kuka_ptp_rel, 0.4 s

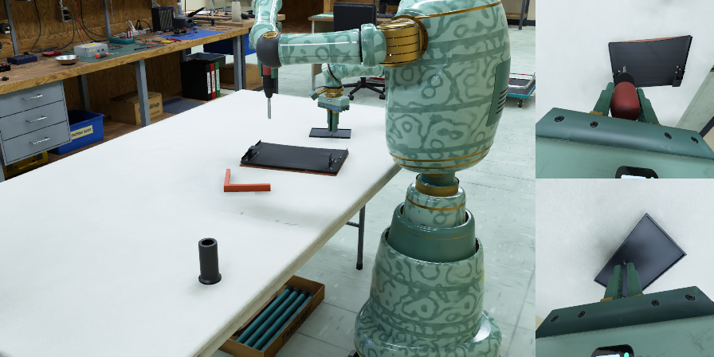R joints 54 39 -66 108 93 -114 -155, 430 -176 28, -1 0 -100, 96 -29 -1, 9. L joints 92 20 -68 85 136 -140 21, 532 99 270, 0 0 -100, -100 9 0, 36. Torso joints 296. Base. Camera -381 1612 648, 48 -79 -38, -86 -51 -2

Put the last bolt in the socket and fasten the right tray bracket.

R: PTP_REL {A1 -1.52, A2 -0.30, A3 0.18, A4 -1.26, A5 -2.69, A6 2.05, A7 -2.56}
R: GRIP(9.7)
L: GRIP(26.5)
